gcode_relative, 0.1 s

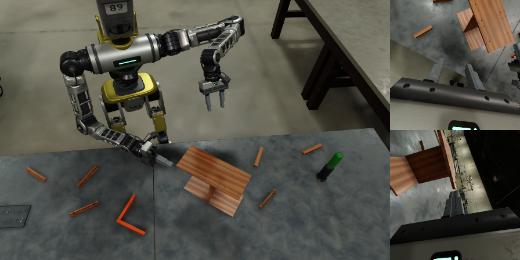R 535 35 945, 78 62 0, 0 0 100, 0. L 406 291 1064, 42 0 -91, 0 -100 0, 50. Base. Camera 1083 -109 1880, -57 26 -78, 38 92 3

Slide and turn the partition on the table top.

T1 G91 G1 X-2.8 Y3.0 Z0.0 A0.0 B0.0 C0.7 S26.6
